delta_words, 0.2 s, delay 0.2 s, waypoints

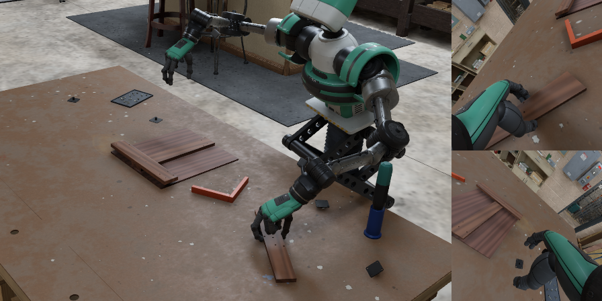R -123 779 2005, 0 100 0, -74 0 -67, 72, tips 15 3 124, 24 91 126, 7 90 126, -10 41 66, -21 39 59. L 172 939 1314, 0 100 -1, 99 0 13, 44, tips 15 -16 124, 23 -75 125, 6 -75 125, -10 -41 57, -21 -41 52. Base. Camera 1714, 2 47 88, 100 -5 0

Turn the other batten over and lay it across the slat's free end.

R near 2 tipnear 1 tipright 1 close 1t500500500i500500500m500500500r500500500l500500500 L up 4 tipaway 0 close 14t504464489i498519496m500517495r500498499l500500499 B500500499
